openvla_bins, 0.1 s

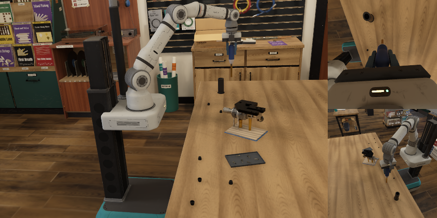R 412 -344 1987, 7 92 38, 98 0 -20, 34. Base. Camera 758, -7 -92 -38

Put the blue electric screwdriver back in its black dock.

122 123 144 128 128 128 1 128 128 128
